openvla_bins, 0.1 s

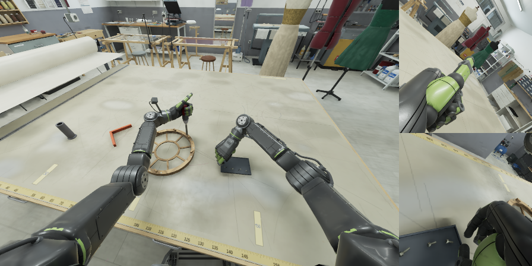R 123 147 664, -5 74 67, -77 40 -50, 3, tips 17 34 107, 18 60 108, 6 44 74, -10 40 66, -21 39 59. L -13 -117 666, 98 15 -10, -18 73 -66, 0, tips 65 -95 79, 23 -33 64, 5 -30 64, -11 -30 65, -28 -45 76. Base. Head 0 45. Camera 1365, 0 -70 -71

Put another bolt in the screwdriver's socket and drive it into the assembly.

127 128 129 128 121 122 8 128 128 128 128 128 128 128 128 128 128 128 128 128 128 128 128 128 128 128 128 128 0 128 128 128 128 128 128 128 128 128 128 128 128 128 128 128 128 128 128 128 128
